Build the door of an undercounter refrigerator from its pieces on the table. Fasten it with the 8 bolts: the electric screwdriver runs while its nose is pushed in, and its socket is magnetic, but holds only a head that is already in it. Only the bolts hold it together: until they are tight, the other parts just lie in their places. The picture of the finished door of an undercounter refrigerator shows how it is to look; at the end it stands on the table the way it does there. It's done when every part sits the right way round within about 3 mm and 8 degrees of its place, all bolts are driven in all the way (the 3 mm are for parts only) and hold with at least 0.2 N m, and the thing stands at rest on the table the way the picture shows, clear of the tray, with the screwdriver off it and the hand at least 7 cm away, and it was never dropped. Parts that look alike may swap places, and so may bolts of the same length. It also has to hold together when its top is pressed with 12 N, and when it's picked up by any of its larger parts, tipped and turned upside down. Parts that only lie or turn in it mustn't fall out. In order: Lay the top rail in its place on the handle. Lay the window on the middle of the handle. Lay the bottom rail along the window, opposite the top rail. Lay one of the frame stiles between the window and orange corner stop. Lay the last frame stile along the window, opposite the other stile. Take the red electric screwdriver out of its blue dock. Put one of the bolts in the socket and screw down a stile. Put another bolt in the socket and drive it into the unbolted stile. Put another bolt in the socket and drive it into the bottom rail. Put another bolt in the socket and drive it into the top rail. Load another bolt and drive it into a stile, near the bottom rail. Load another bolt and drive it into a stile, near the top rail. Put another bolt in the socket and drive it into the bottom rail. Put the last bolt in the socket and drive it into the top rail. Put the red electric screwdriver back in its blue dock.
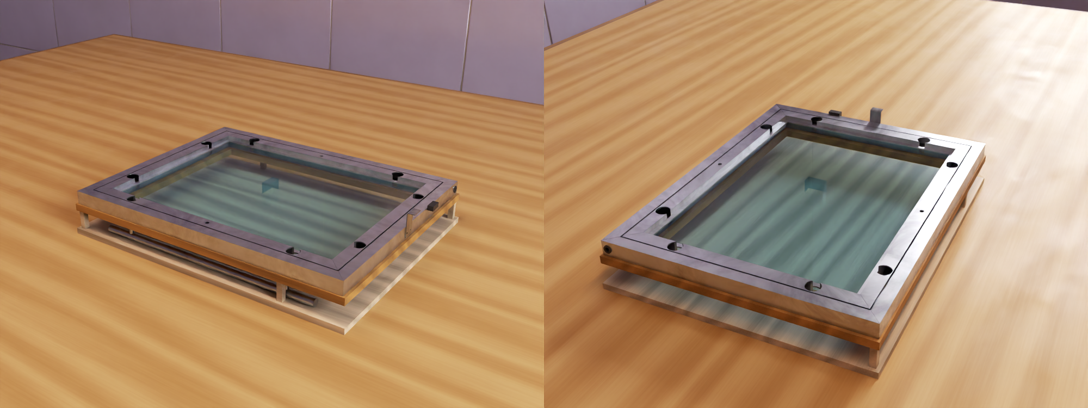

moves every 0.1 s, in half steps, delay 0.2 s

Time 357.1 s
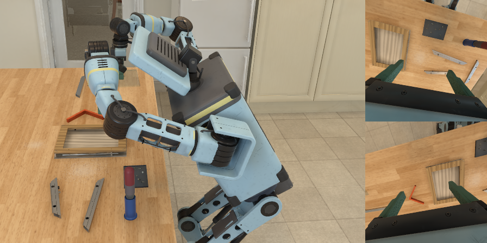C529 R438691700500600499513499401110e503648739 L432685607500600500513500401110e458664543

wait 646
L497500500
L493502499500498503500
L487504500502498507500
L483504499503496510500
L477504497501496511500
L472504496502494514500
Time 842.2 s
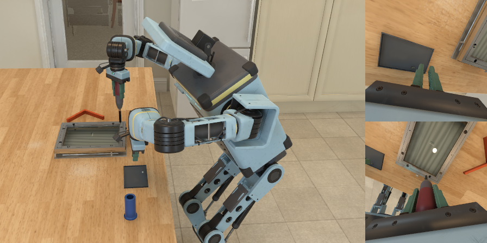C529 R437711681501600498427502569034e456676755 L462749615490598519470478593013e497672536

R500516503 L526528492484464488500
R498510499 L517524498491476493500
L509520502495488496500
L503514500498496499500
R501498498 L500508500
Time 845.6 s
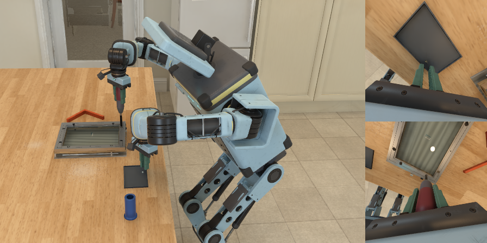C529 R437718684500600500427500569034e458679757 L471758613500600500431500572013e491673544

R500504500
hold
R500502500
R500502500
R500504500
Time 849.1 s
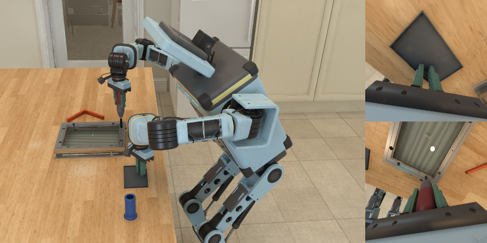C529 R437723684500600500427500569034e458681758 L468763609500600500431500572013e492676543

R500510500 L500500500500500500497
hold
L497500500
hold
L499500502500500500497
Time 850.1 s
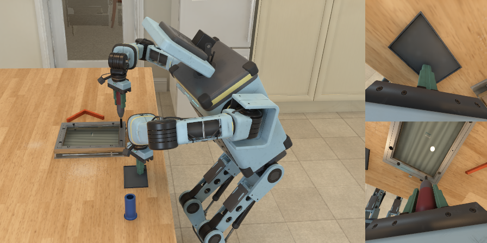C529 R437724684500600500427500569034e458681758 L467763609500600500431500572000e492676543

hold
hold
hold
hold
hold
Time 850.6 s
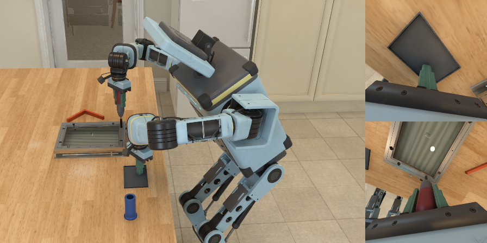C529 R437723684500600500427500569034e458681758 L467763609500600500431500572000e492676543

hold
hold
hold
hold
hold
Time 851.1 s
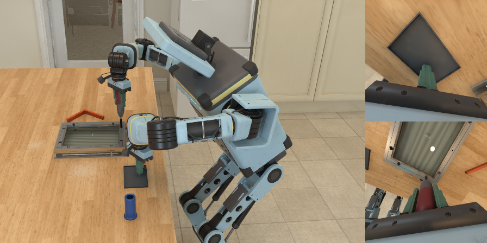C529 R437723684500600500427500569034e458681758 L466763609500600500431500572000e492676543

hold
hold
hold
hold
hold
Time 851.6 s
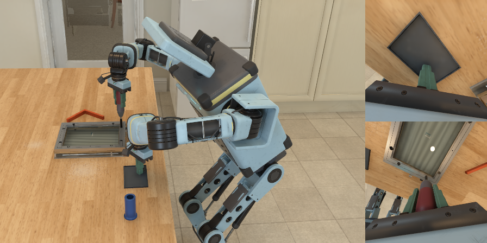C529 R437723684500600500427500569034e458681758 L466763609500600500431500572000e492676543

hold
hold
hold
hold
hold
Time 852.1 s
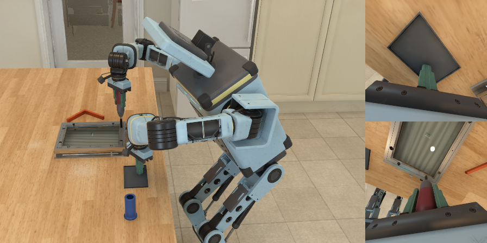C529 R437723684500600500427500569034e458681758 L466763609500600500431500572000e492676543

hold
hold
hold
hold
hold
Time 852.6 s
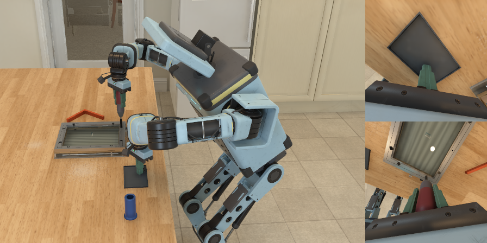C529 R437723684500600500427500569034e458681758 L466763609500600500431500572000e492676543

hold
hold
hold
hold
hold
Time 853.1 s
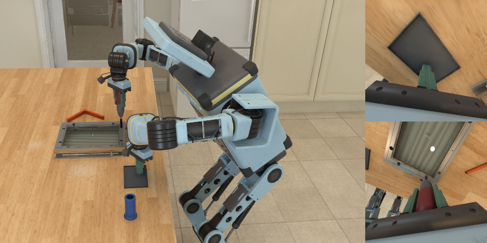C529 R437723684500600500427500569034e458681758 L466763609500600500431500572000e492676543

hold
hold
hold
hold
hold
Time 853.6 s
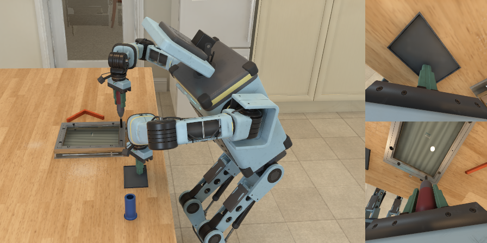C529 R437723684500600500427500569034e458681758 L466763609500600500431500572000e492676543

hold
hold
hold
hold
hold
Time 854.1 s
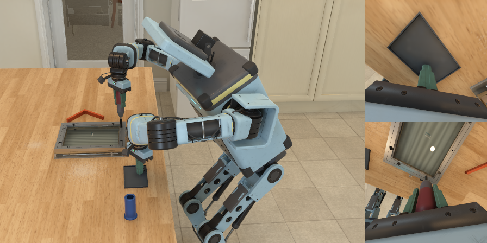C529 R437723684500600500427500569034e458681758 L466763609500600500431500572000e492676543

hold
hold
hold
hold
hold
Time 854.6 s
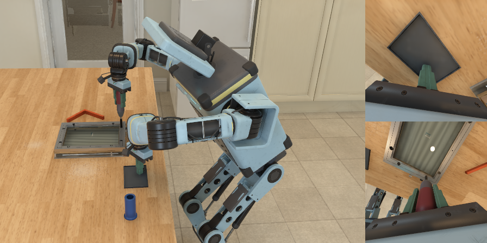C529 R437723684500600500427500569034e458681758 L466763609500600500431500572000e492676543

hold
hold
hold
hold
hold
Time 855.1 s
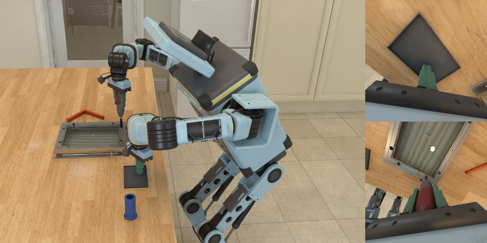C529 R437723684500600500427500569034e458681758 L466763609500600500431500572000e492676543

hold
hold
hold
hold
hold
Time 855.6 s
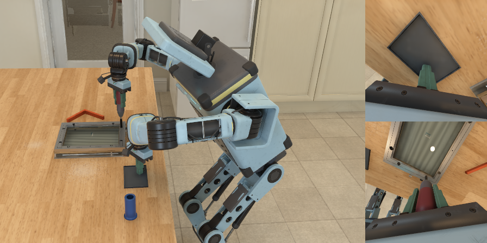C529 R437723684500600500427500569034e458681758 L466763609500600500431500572000e492676543

hold
hold
hold
hold
hold
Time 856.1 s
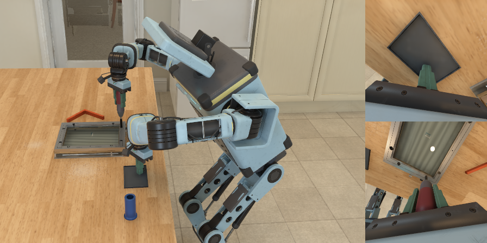C529 R437723684500600500427500569034e458681758 L466763609500600500431500572000e492676543

hold
hold
hold
hold
hold
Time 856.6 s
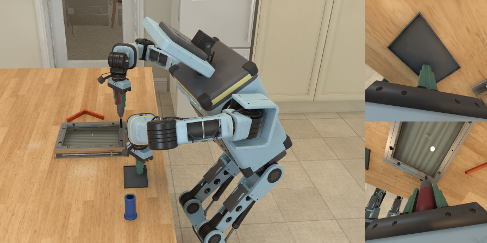C529 R437723684500600500427500569034e458681758 L466763609500600500431500572000e492676543

hold
hold
hold
hold
hold
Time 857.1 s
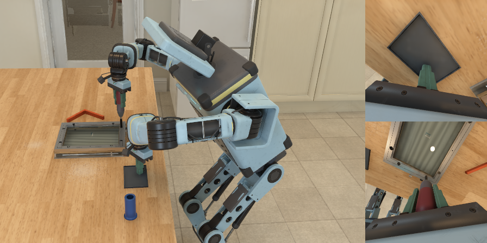C529 R437723684500600500427500569034e458681758 L466763609500600500431500572000e492676543

hold
hold
hold
hold
hold
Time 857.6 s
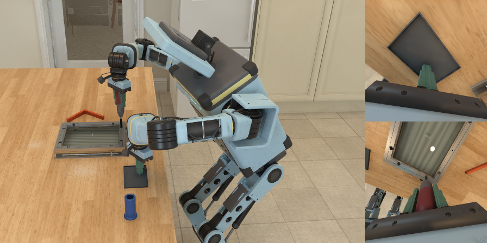C529 R437723684500600500427500569034e458681758 L466763609500600500431500572000e492676543

hold
hold
hold
hold
hold
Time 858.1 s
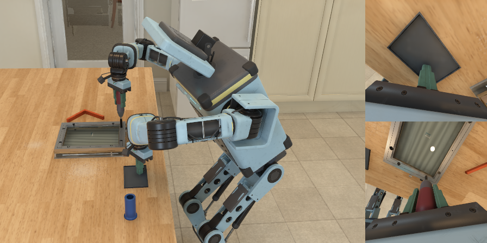C529 R437723684500600500427500569034e458681758 L466763609500600500431500572000e492676543

hold
hold
hold
hold
hold
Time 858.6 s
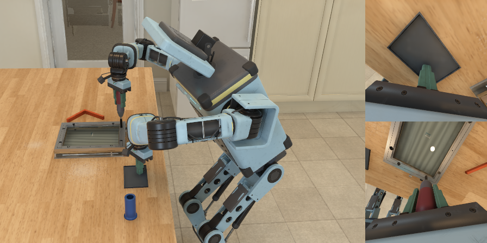C529 R437723684500600500427500569034e458681758 L466763609500600500431500572000e492676543

hold
R500506500 L500500500500500500514
R500508500 L500498500500500500508
R500510500 L500494500
R500510500 L500490500
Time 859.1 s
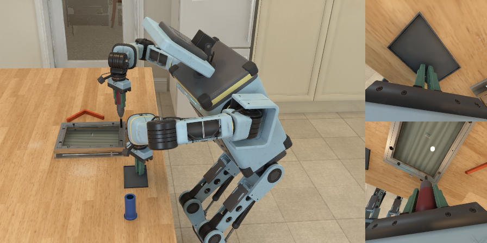C529 R437723684500600500427500569034e458681758 L467763609500600500431500572014e492676543

R500510500 L500486500500500500508
R500512500 L498480499
L498478499
L500480500
R498512499 L500484500
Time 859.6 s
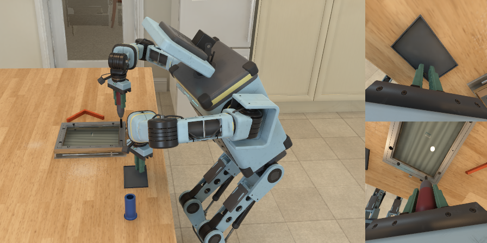C529 R437724684500600500427500569034e458681758 L466759609500600500431500572014e492675543

L500488500
L500494500
R500512500
hold
hold
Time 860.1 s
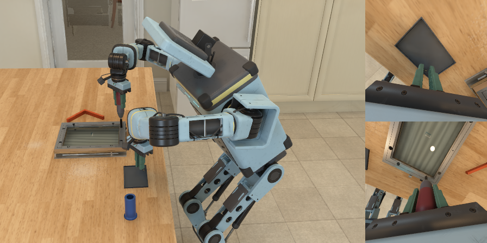C529 R437724684500600500427500568034e458681758 L467755609500600500431500572014e493672542

hold
hold
hold
hold
hold
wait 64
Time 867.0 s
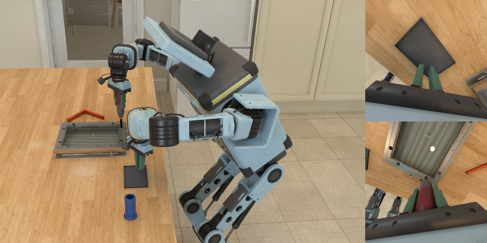C529 R437724684500600500427500569034e458681758 L467755609500600500431500572014e493672542

hold
hold
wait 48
R499510502 L499500502500504500500
R499508502 L500498503500510500500
R500500500 L503496502500518500503
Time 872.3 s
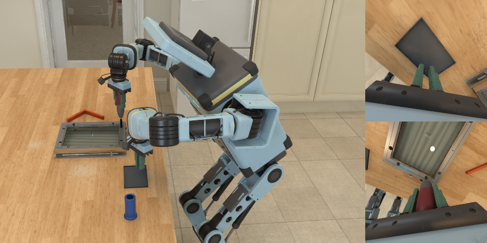C529 R437724684500600500427500569034e458681758 L467755609500600500431500572014e493672542

R500488500 L506494505500530500500
R498476499500498500500 L509494507500544500500
R497460498500496500500 L514492508500558500495e499492504
R494446488497486500500 L517492508500566500500
R492440474494474501500 L515496509500568500500
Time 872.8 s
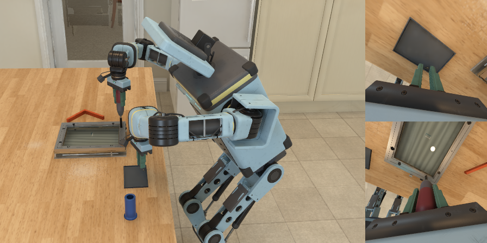C529 R437721684501600500427501568034e458680757 L468754610500600500454500589016e493672542

R488438460493460499500 L515504509500562500500
R483438444488444499500 L512508507500552500500
R481444430484430501500 L509514505500540500500
R480448418480418502500 L505516504500526500500
R479454413479414504500e462488435 L503516502500514500500
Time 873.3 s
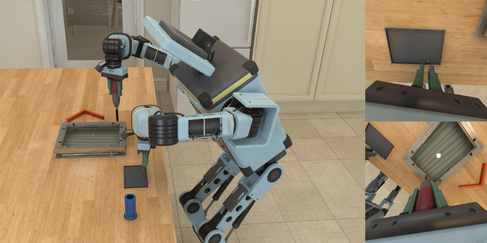C529 R434704674502600492407505536034e452675750 L472754613500600500509500600012e492672543

R476460410478412508500 L500514500e496504505
R478466412476414512500e468496434 L500508500
R479470416476418512500 L500502500
R481482427479428511500
R483494441483440512500
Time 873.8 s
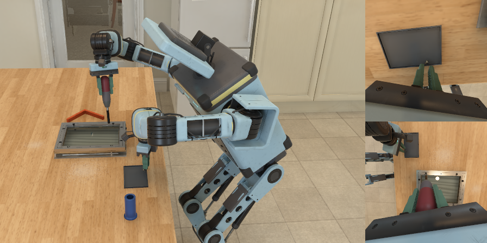C529 R428693650508597476410497457034e442673732 L473757613500600500519500598012e491673544

R488494457487456510500
R494494472489472507500
R498496486495484504500
hold
R500498500
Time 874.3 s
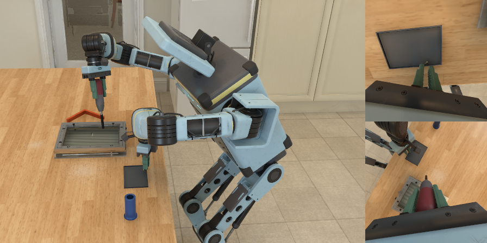C529 R424691638512594468437483424034e437675721 L473758613500600500518500598012e491673544

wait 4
L498500499
L494500501
R500498500498500499500 L489502501
L485504503
L482506504500498500500
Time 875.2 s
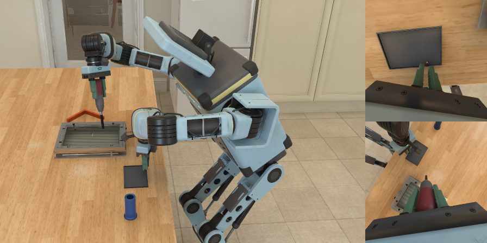C529 R424691637513594469438483423034e437675720 L472758613500600500518500598012e491673544

L485508503
L489512501
L494514501
L500514500
L500512500
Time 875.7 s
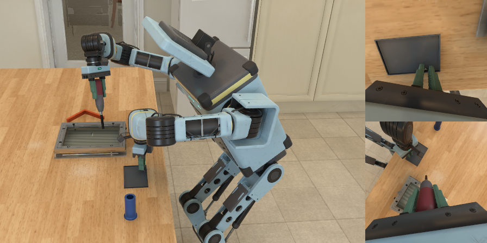C529 R424692637513594468438483423034e437675720 L468760614500600500517500598012e490675546

L500508500
hold
hold
L500500500500500500496
hold
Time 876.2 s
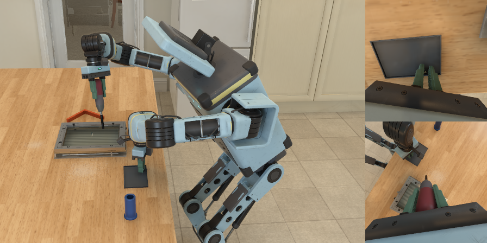C529 R424692637513594468438483423034e437675720 L468763614500600500517500598012e490677546

L500500500500500500497
hold
hold
L503500500500500500504
L500500500
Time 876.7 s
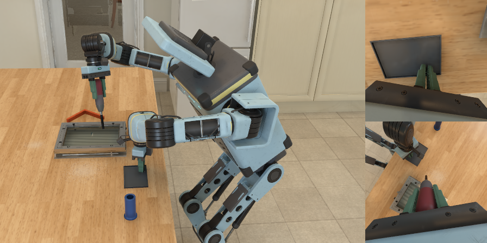C529 R424692637513594468438483423034e437675720 L468763614500600500517500598005e490677546

L493500499
L489500501
L488500503
L488500503
L487500500
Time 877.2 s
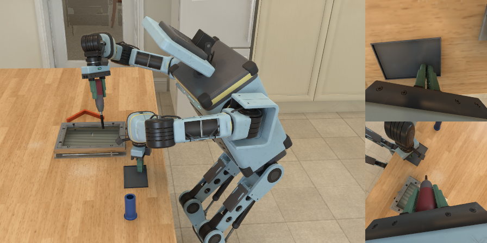C529 R424692637513594468438483423034e437675720 L467763614500600500517500598006e490677547

L489500501
L489502501
L489502501
hold
L498500499500500500514
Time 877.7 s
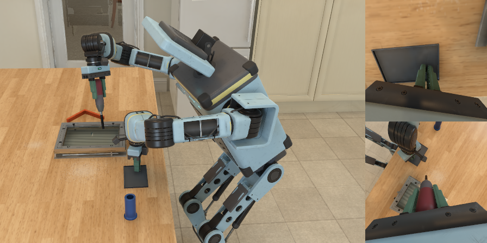C529 R424691637513594468438483423034e437675720 L463763614500600500517500598006e489678548

L500500500500500500507
hold
hold
L500500500
hold
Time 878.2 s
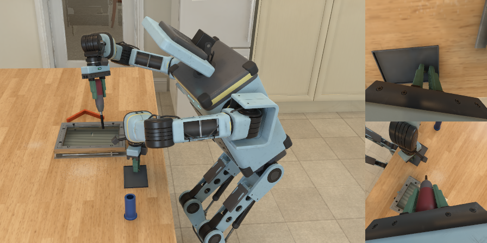C529 R424692637513594468438483423034e437675720 L463763614500600500517500598013e489678548

L500498500
L500494500
L501488498
L506486499
L510486497
L515488497
L520490498
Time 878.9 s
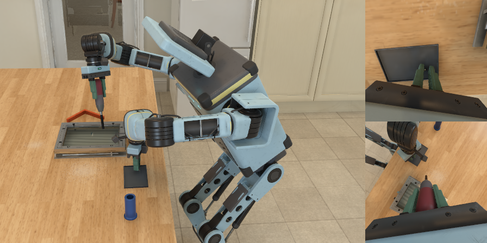C529 R424692637513594468438483423034e437675720 L463760614500600500517500598013e489677548

L518492499
L514494498
hold
L501500498
hold
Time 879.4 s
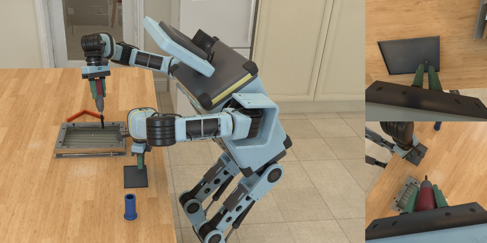C529 R424692637513594468438483423034e437675720 L468758614500600500517500598013e490675546

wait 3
L500500500500500500503
L500500500500504500500
L500500500500510500496
L500500497500518500500
L500500497500524500500
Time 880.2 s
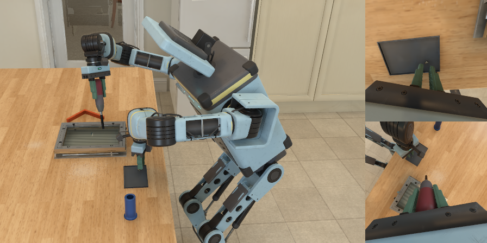C529 R424692637513594468438483423034e437675720 L468758613500600500520500598016e491675546

L500502497500528500500
L500502497500532500500
L500502497500532500500
L500502497500532500500
L500502497500528500500
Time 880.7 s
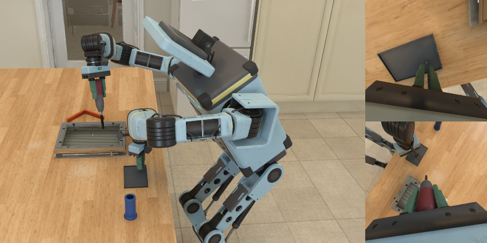C529 R424692637513594468438483423034e437675720 L467758613500600500544500590009e491675545

L500504500500522500500
L500510500500516500500
L501514498
L501514498500502500500
L500514500
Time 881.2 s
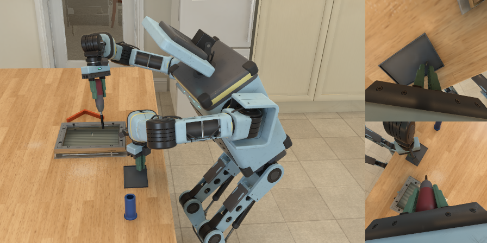C529 R424692637513594468438483423034e437675720 L467760612501600499562500579009e491676545

L500512500
L500508500
L500504500
L502502501500500500497
hold
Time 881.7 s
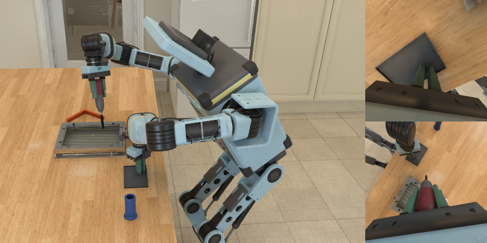C529 R424691637513594468438483423034e437675720 L467763612500600499562500579009e491678545

L500502500500500500497
hold
hold
hold
hold
L500502500500500500504
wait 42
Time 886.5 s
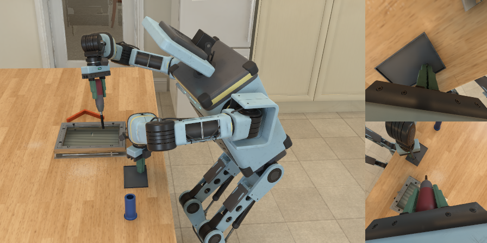C529 R424691637513594468438483423034e437675720 L467763612500600500562500578002e491678545

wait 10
R501502498
R502506497 L500498500
R503514492 L501488498
R505524491 L501476498
R507532488499500502500 L493466499505502504500e507476491
R507538488e500512503 L483458502511506506500
R507536488 L468454508521512512500
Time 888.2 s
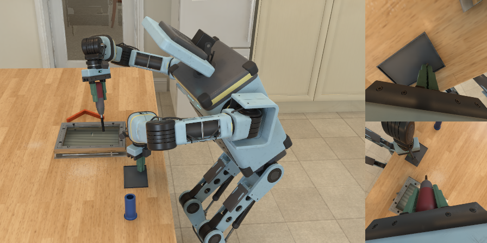C529 R425695636513594468438483423034e437677720 L468760612500600500562500578002e491677544

R506528489 L450454512532520517500
R505522491 L435460518542526525500
R502510494 L420462521551530532500
R501504498 L412466522556532539500
L412468522555532543500
